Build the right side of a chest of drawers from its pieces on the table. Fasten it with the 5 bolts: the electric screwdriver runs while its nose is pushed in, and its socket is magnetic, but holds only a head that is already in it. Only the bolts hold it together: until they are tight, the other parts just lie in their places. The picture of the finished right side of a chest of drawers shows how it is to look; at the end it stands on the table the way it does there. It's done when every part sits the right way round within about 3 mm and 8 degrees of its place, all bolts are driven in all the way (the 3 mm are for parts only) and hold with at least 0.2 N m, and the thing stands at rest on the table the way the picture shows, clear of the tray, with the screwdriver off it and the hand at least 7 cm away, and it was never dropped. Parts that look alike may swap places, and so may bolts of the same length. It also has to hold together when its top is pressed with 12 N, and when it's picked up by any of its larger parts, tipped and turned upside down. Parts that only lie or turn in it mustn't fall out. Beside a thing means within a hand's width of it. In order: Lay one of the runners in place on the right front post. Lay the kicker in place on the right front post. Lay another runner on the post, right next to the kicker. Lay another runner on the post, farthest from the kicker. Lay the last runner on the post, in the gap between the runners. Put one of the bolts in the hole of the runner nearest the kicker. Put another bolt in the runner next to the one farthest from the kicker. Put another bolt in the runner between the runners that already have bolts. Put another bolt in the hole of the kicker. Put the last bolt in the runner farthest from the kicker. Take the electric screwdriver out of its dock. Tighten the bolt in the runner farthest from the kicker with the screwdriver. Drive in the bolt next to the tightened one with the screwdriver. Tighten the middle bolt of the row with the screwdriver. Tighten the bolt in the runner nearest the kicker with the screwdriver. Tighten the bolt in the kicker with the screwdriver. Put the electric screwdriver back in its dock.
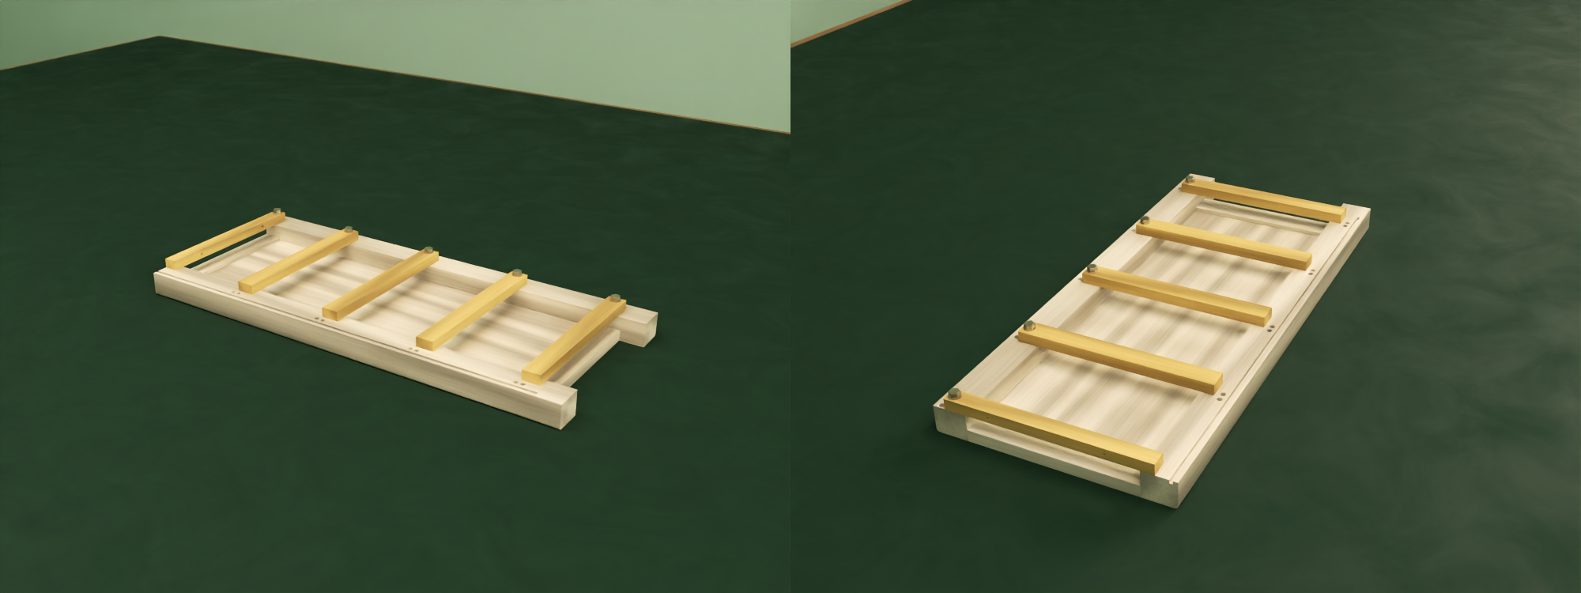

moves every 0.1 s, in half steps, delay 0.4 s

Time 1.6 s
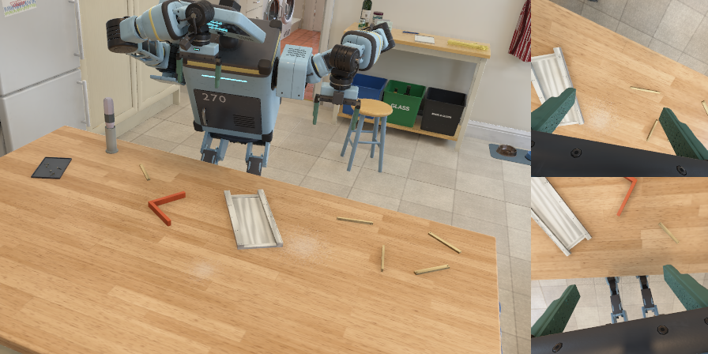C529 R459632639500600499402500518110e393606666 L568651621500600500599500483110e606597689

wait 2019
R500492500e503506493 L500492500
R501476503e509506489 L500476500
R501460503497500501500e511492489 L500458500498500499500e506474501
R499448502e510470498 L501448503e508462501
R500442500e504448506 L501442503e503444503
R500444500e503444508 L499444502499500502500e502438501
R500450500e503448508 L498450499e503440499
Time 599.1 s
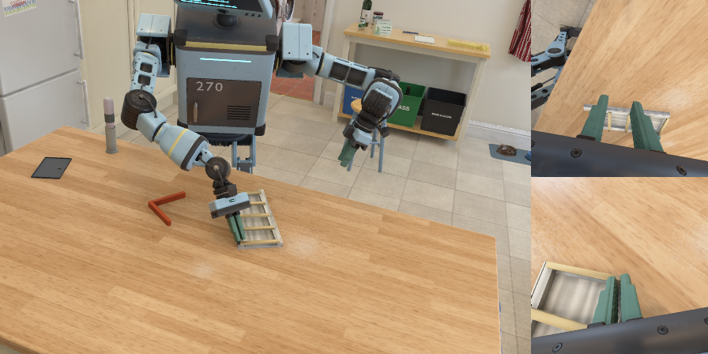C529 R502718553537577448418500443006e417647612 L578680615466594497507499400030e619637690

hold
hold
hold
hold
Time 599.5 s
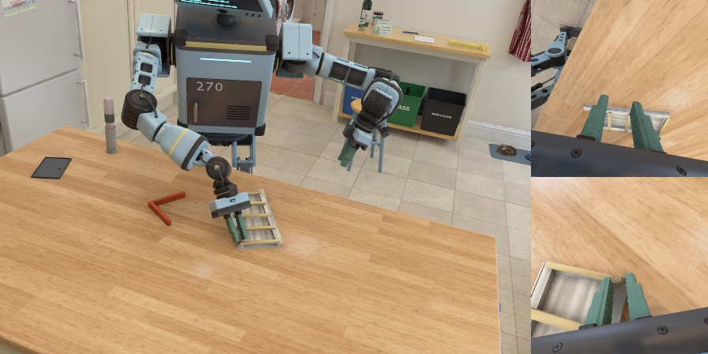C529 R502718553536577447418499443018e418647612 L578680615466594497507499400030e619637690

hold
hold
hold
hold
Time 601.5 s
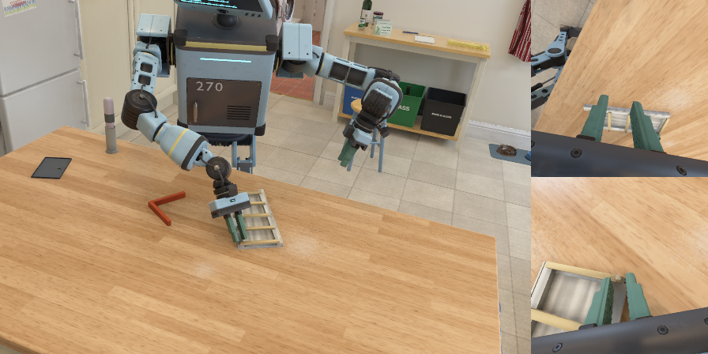C529 R502718553536577447418500443018e418647612 L578680615466594497507499400030e619637690

hold
hold
hold
hold
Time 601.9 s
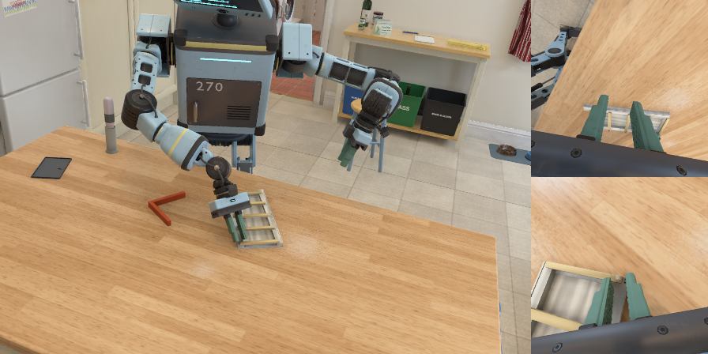C529 R502718553536577447418500443018e418647612 L578680615466594497507499400030e619637690

hold
hold
hold
hold
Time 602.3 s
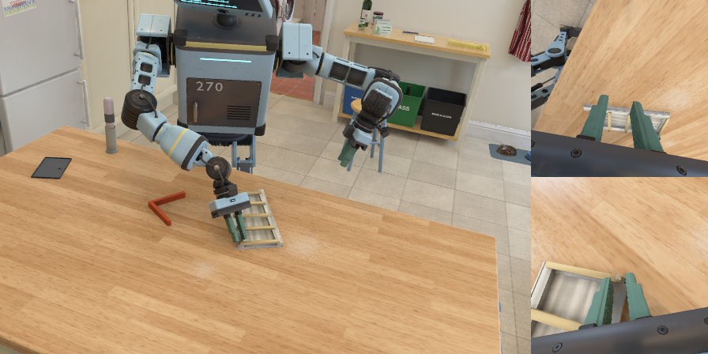C529 R502718553536577447418500443018e418647612 L578680615466594497507499400030e619637690

hold
hold
hold
hold
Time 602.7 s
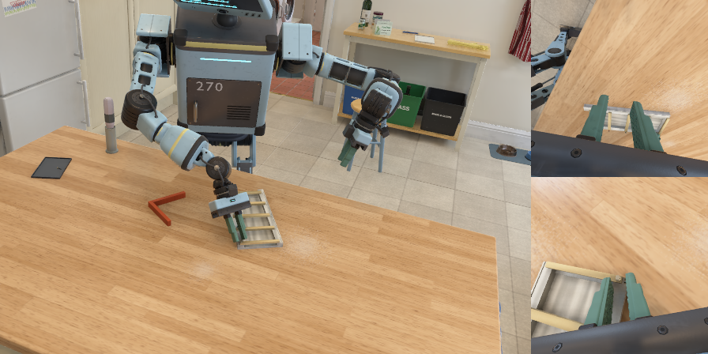C529 R502718553536577447418500443018e418647612 L578680615466594497507499400030e619637690

hold
hold
hold
hold
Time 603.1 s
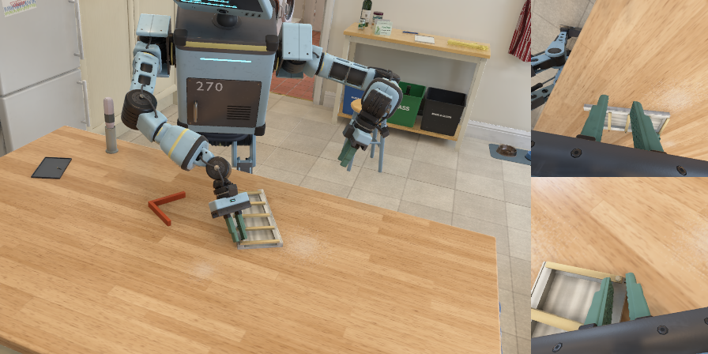C529 R502718553536577447418500443018e418647612 L578680615466594497507499400030e619637690

hold
hold
hold
hold
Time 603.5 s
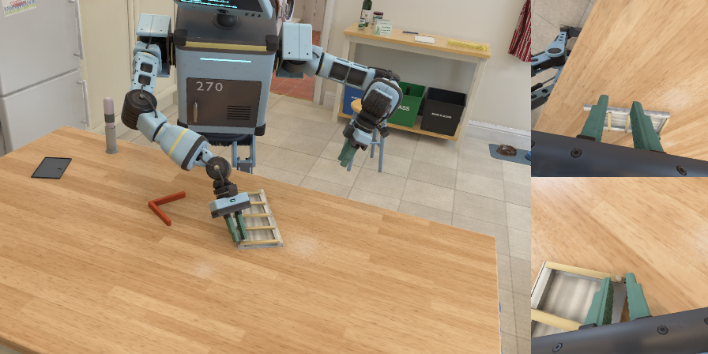C529 R502718553536577447418500443018e418647612 L578680615466594497507499400030e619637690

hold
hold
hold
hold
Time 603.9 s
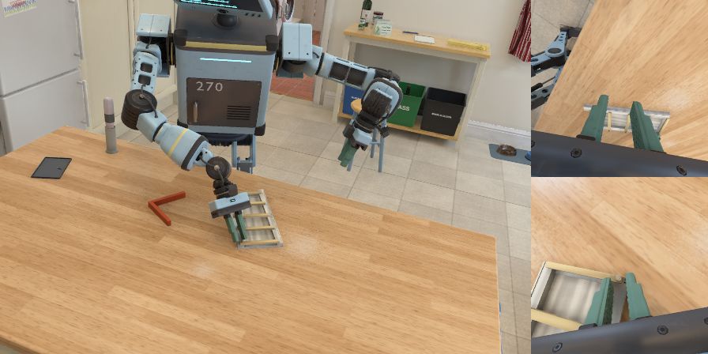C529 R502718553536577447418500443018e418647612 L578680615466594497507499400030e619637690

hold
hold
hold
hold
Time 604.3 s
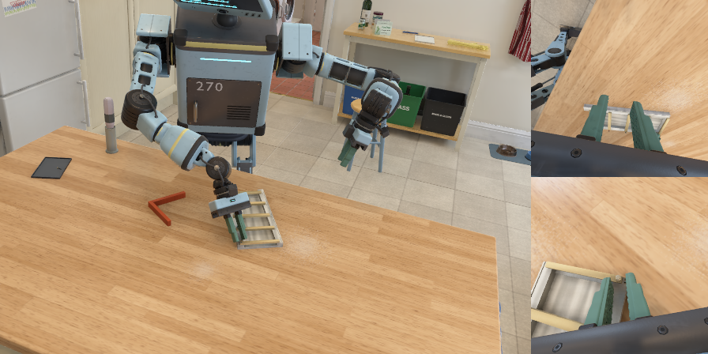C529 R502718553536577447418500443018e418647612 L578680615466594497507499400030e619637690

hold
hold
hold
hold
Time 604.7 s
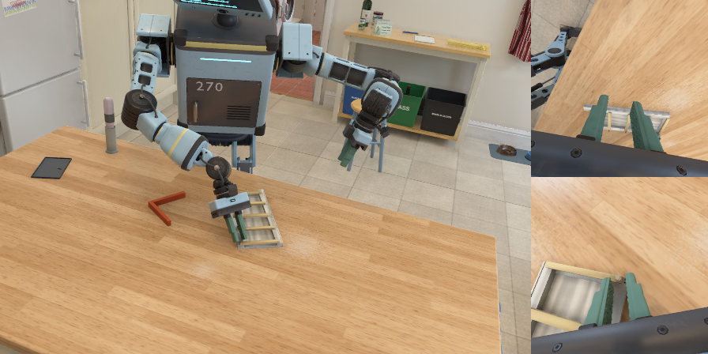C529 R502718553536577447418500443018e418647612 L578680615466594497507499400030e619637690

hold
hold
hold
hold
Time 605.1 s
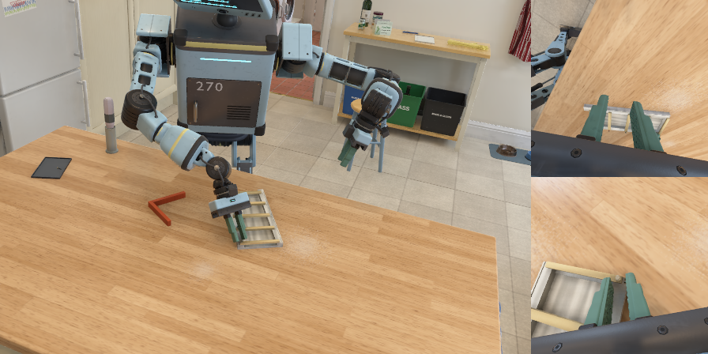C529 R502718553536577447418500443018e418647612 L578680615466594497507499400030e619637690

hold
hold
hold
hold
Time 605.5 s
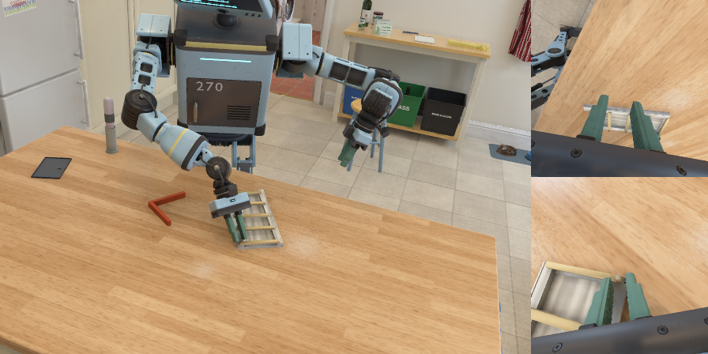C529 R502718553536577447418500443018e418647612 L578680615466594497507499400030e619637690

hold
hold
hold
hold
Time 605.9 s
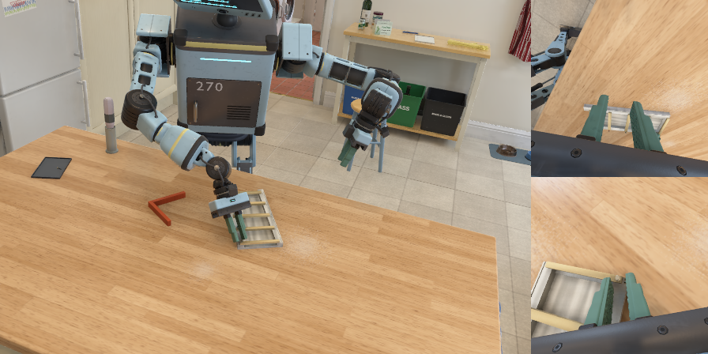C529 R502718553536577447418500443018e418647612 L578680615466594497507499400030e619637690

hold
hold
hold
hold
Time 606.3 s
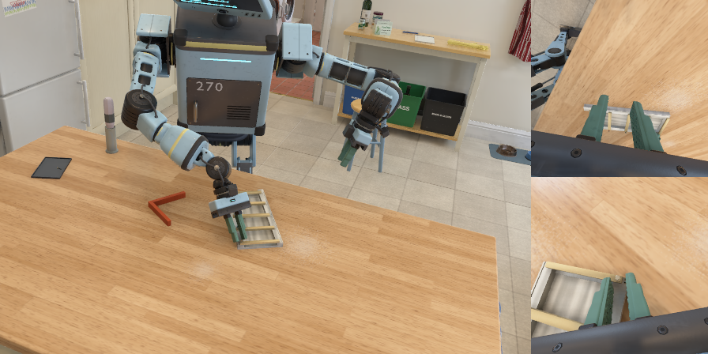C529 R502718553536577447418500443018e418647612 L578680615466594497507499400030e619637690

hold
hold
hold
hold
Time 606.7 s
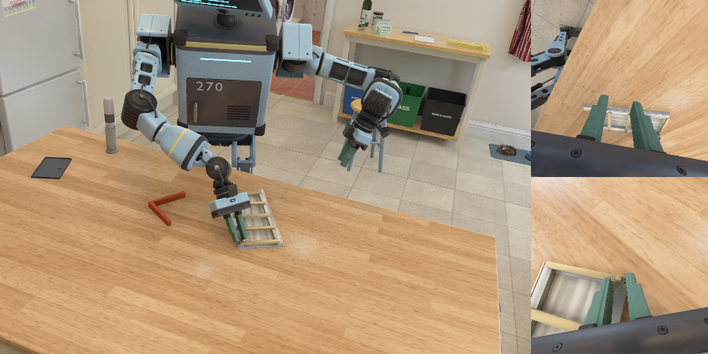C529 R502718553536577447418500443018e418647612 L578680615466594497507499400030e619637690

hold
hold
hold
hold
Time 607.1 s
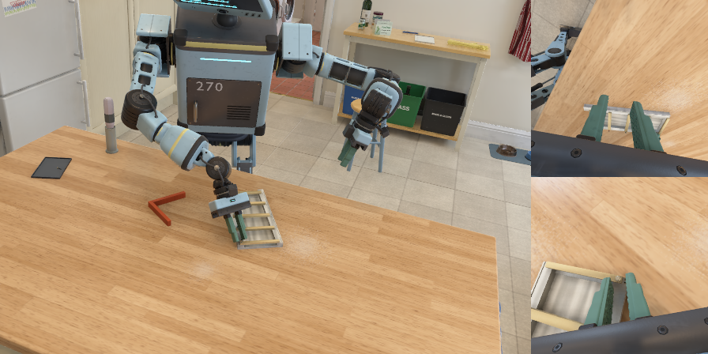C529 R502718553536577447418500443018e418647612 L578680615466594497507499400030e619637690

hold
hold
hold
hold
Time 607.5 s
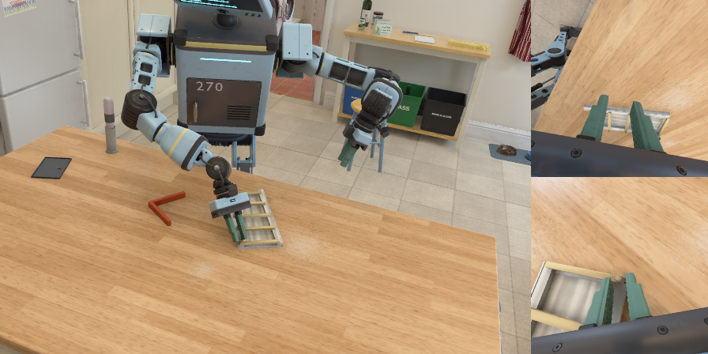C529 R502718553536577447418500443018e418647612 L578680615466594497507499400030e619637690

hold
hold
hold
hold
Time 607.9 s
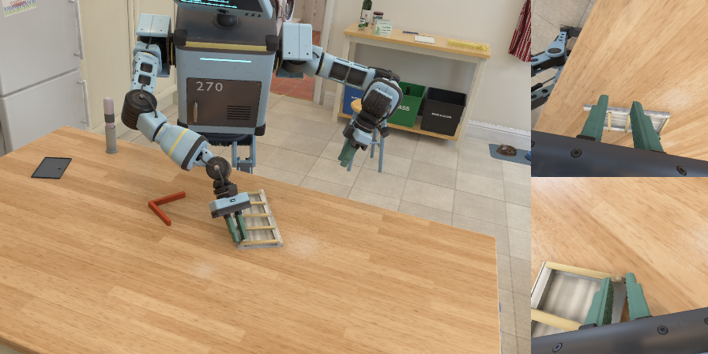C529 R502718553536577447418500443018e418647612 L578680615466594497507499400030e619637690

hold
hold
hold
hold
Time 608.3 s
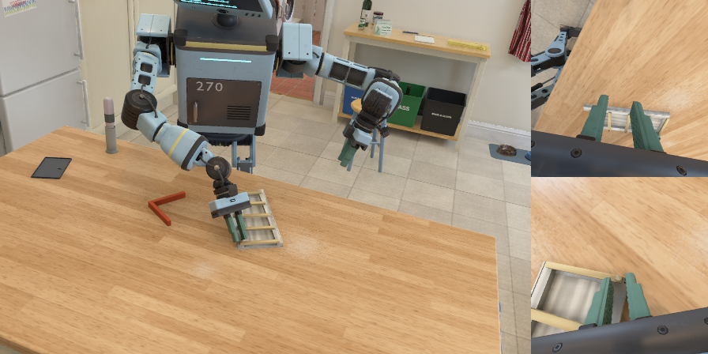C529 R502718553536577447418500443018e418647612 L578680615466594497507499400030e619637690

hold
hold
hold
hold
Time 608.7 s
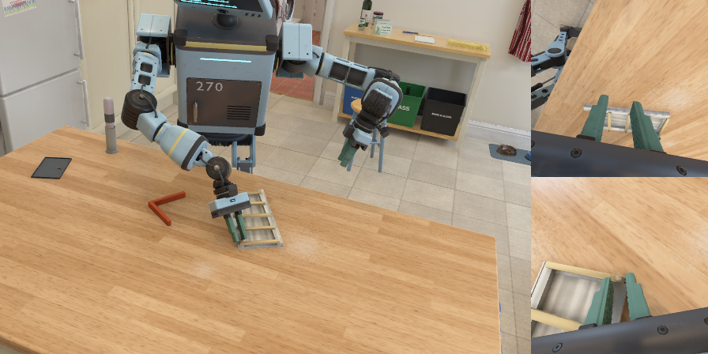C529 R502718553536577447418500443018e418647612 L578680615466594497507499400030e619637690

hold
hold
hold
hold
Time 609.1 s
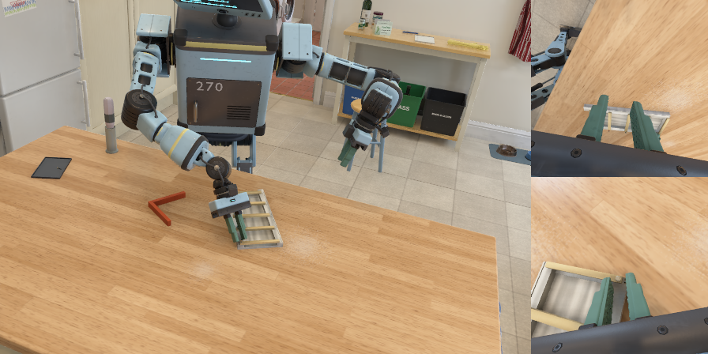C529 R502718553536577447418500443018e418647612 L578680615466594497507499400030e619637690

hold
hold
hold
hold
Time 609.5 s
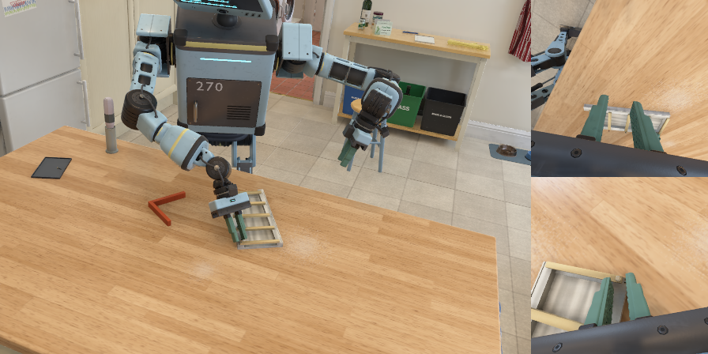C529 R502718553536577447418500443018e418647612 L578680615466594497507499400030e619637690

hold
R499498502
R494482504501502498500
R486462507502504494500
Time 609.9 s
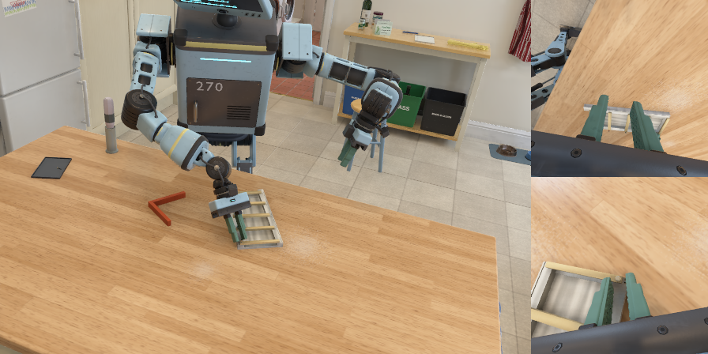C529 R502718553536577447418500443018e418647612 L578680615466594497507499400030e619637690

R465456520508510491500e442474493
R442460534513516486500
R428474541517522481500
R425488544519524480503
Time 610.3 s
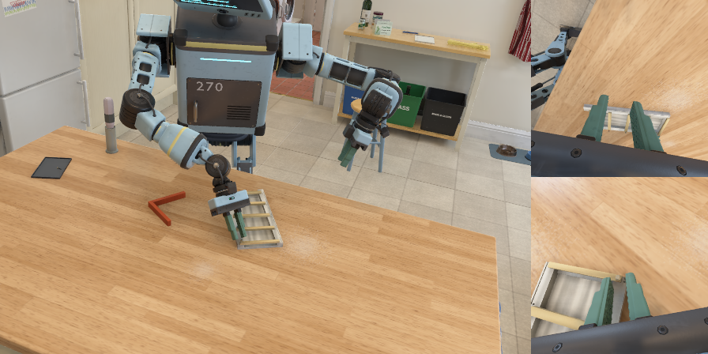C529 R501715554537577447418501443018e416646612 L578680615466594497507499400030e619637690

R423498543519524480500e409506524
R422502545519524480500
R421504547519524480496
R422502545519524482500
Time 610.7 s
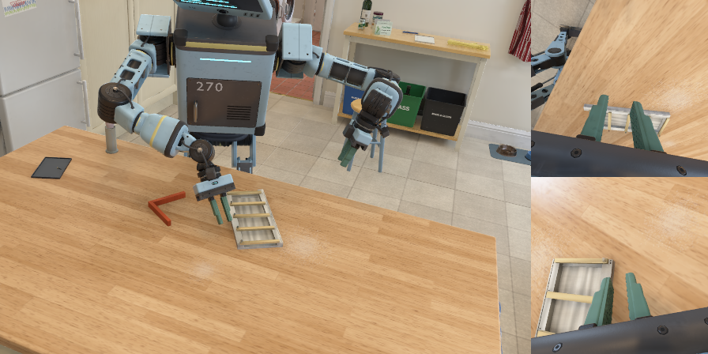C529 R488708561539577450412516456018e400643612 L578680615466594497507499400030e619637690

R422500545519524482500e420500544
R422502545520524483500
R422502545520524483500
R422500545520524483500
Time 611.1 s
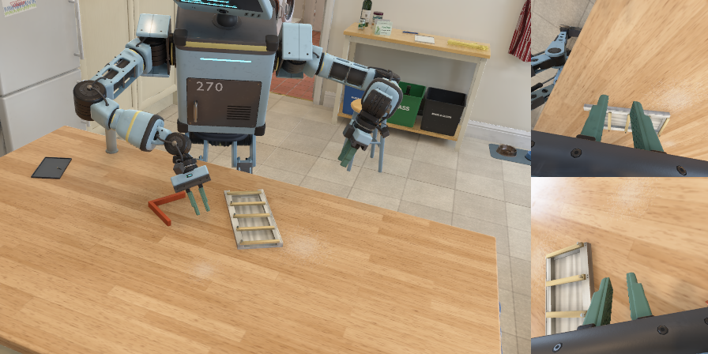C529 R471708571542578454409535476017e379645619 L578680615466594497507499400030e619637690

R420498544520524483500
R420500544520524483500e433478565
R422502545520524483500
R422502545520524483500
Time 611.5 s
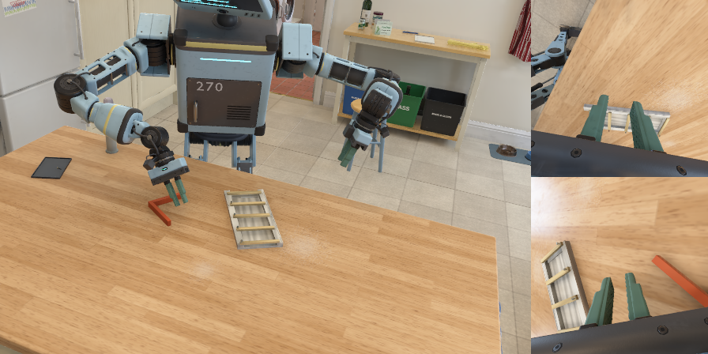C529 R453708581544579458413549500017e362645630 L578680615466594497507499400030e619637690

R424500546522524483500
R422500545522524485500
R423500543522524485500
R422502545522524485500
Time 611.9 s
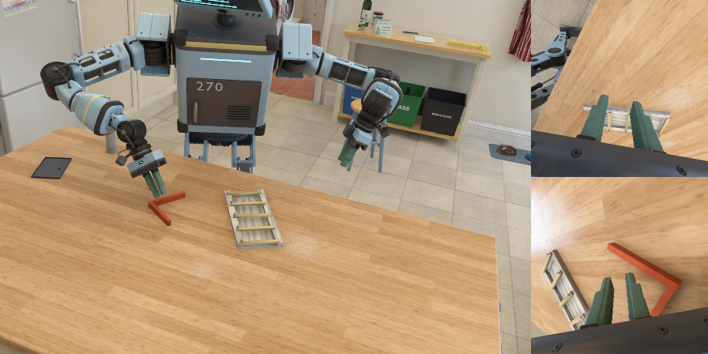C529 R435708591547579461422558524017e346641645 L578680615466594497507499400030e619637690

R420502544522524485500
R420502544522524485500
R420500544523524486500
R422500545523522486500
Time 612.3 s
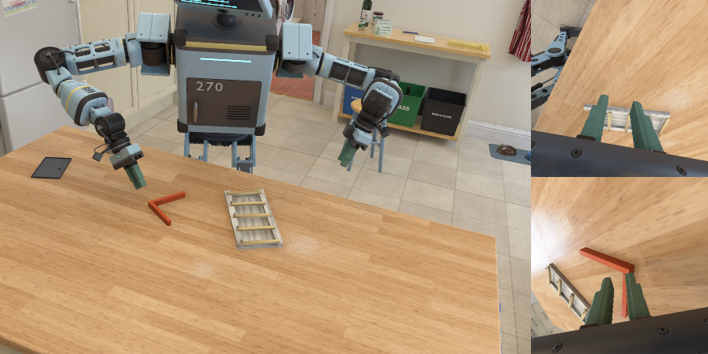C529 R416708602550580466438560550017e334632666 L578680615466594497507499400030e619637690

R422500545523524486500
R423500543523524486500
R422500545523524486500e498476556
R422500545525524487500
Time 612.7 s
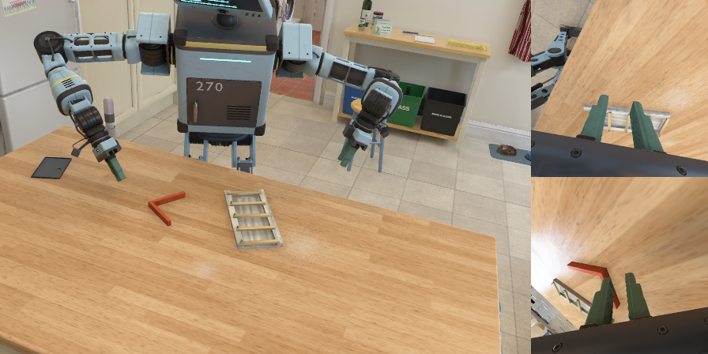C529 R400708611552580470453557568017e331626678 L578680615466594497507499400030e619637690

R423500543525524487500
R424500546524524489500
R421500547524524489500
R421500547524524489500
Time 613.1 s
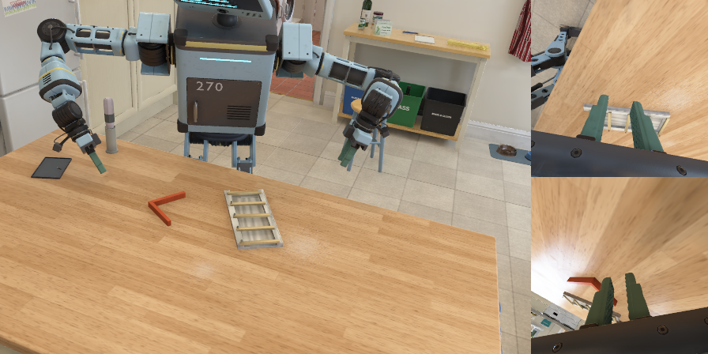C529 R382708621555579474473547584017e329618691 L578680615466594497507499400030e619636690

R421502547524524489500e503494528
R420502544524524489500
R418506544526524489500
R422514545525522491500
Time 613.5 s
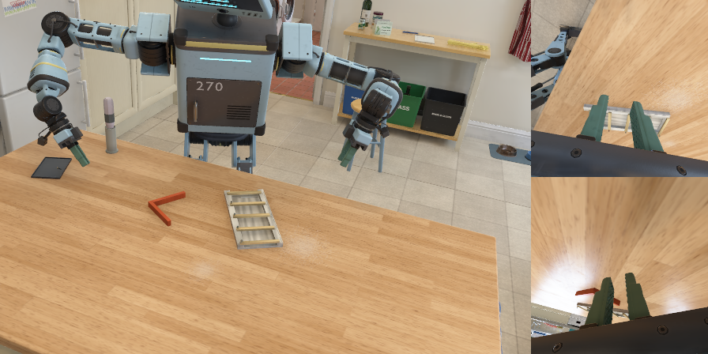C529 R363708632558578478496529596017e330614702 L578680615466594497507499400030e619636690

R430530537523520492500
R442544530520518493500
R464544519512510497500
R485538511504504500500
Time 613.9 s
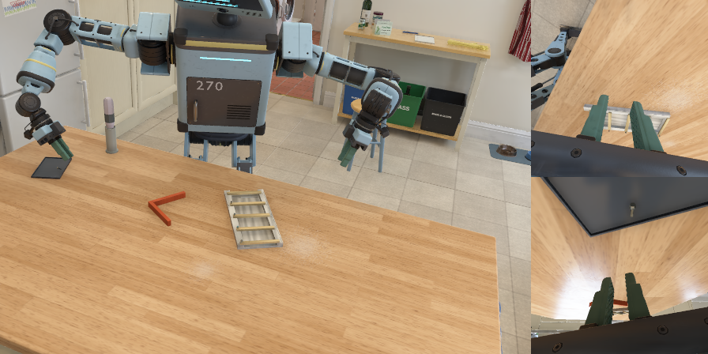C529 R345709642561577482516510598017e330613704 L578680615466594497507499400030e619636690

R496522505
hold
hold
hold
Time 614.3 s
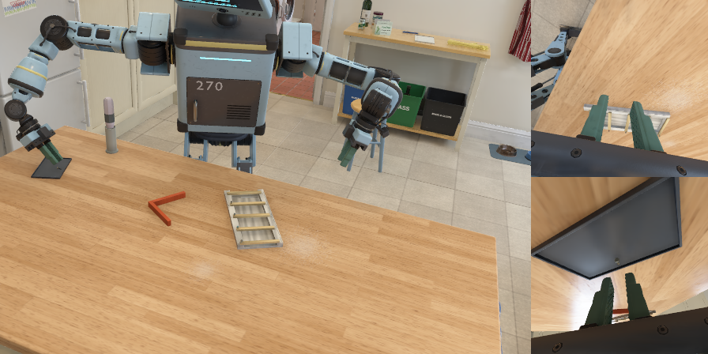C529 R337717646562577485524500597017e330617699 L578680615466594497507499400030e619636690

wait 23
R500502500
R500504500
R500508500
R501510498
R501510498
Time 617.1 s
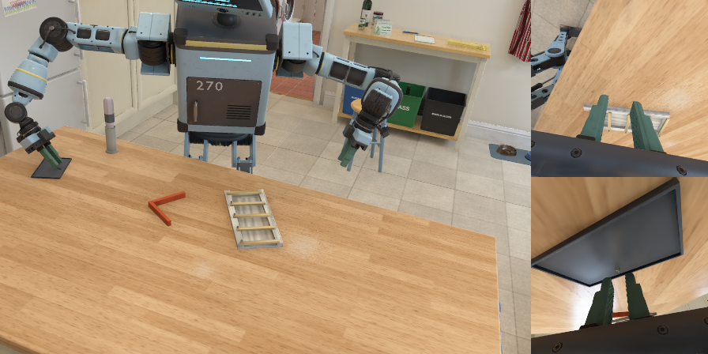C529 R336719647562577485524500597017e329618697 L578680615466594497507499400030e619636690

R500510500
R500508500
R500506500
R500506500
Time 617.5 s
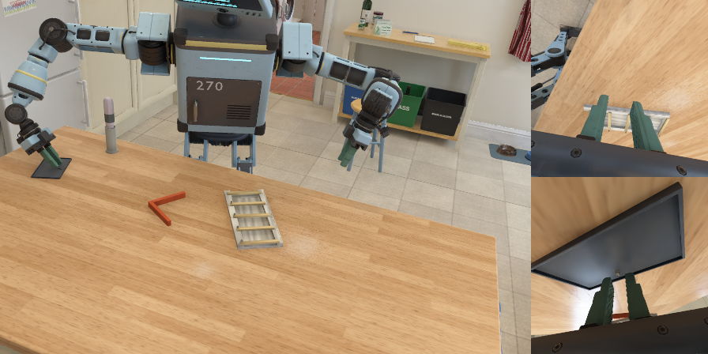C529 R336720647562577484525500597017e329619696 L578680615466594497507499400030e619636690

R500500500
hold
hold
hold
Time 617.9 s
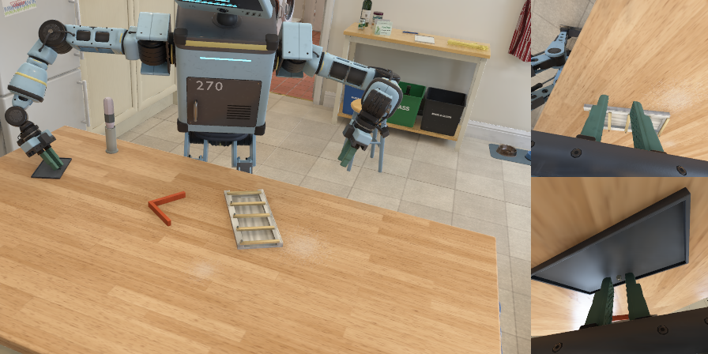C529 R337722647562577484524500597017e329620695 L578680615466594497507499400030e619636690

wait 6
R500500500500500500483
hold
hold
hold
hold
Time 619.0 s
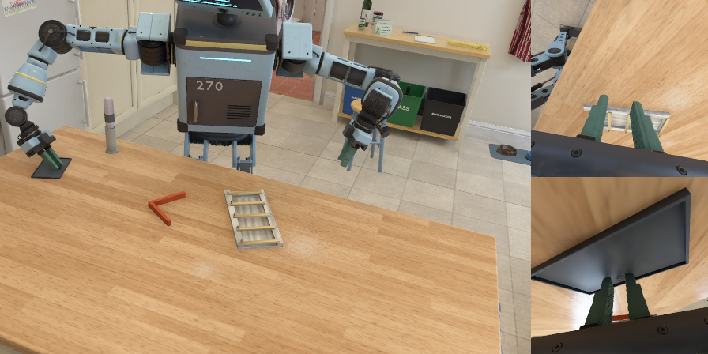C529 R337722647562577485524500597017e329619695 L578680615466594497507499400030e619636690

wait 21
R502492501
R504472500498498499500
R513456499495492502500
R528452495490484504500
R543460492485478504500
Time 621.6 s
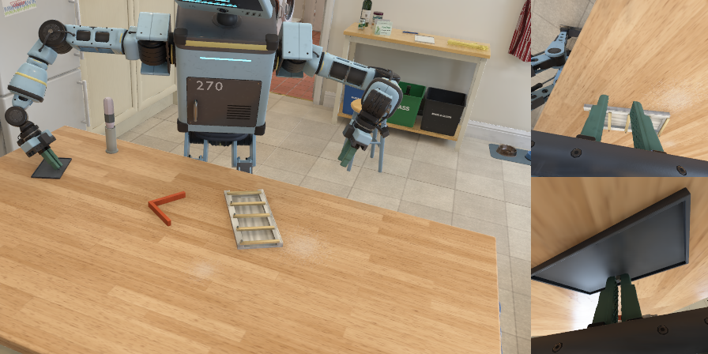C529 R337722647562577485524500597006e329619695 L578680615466594497507499400030e619636690

R551476491481474503500
R554488490480472502500
R557494489479470504500
R557496489478470506500
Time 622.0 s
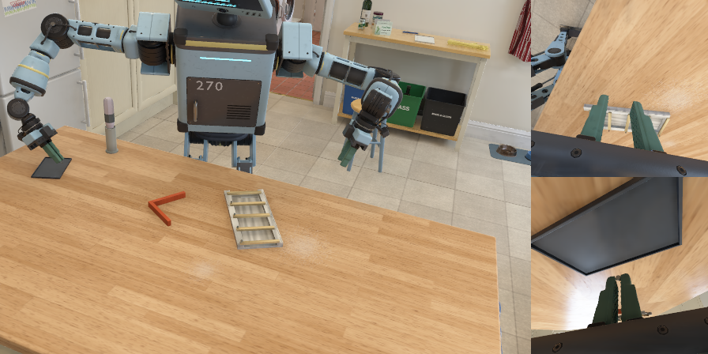C529 R340714646562577485518505598006e330615701 L578680615466594497507499400030e619636690

R557498489478470506500
R556498491481470505500
R557498489481470505500
R557498489479470504500
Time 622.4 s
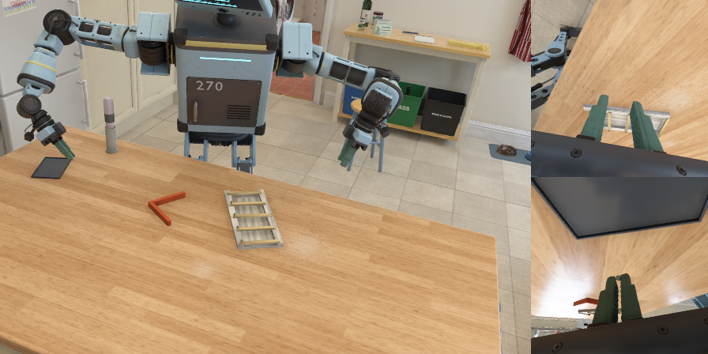C529 R352710644562577487497520598006e330613704 L578680615466594497507499400030e619636690

R557498489479472504500
R555498489479472504500e499512493
R556498491479470504500
R556496491480470502500
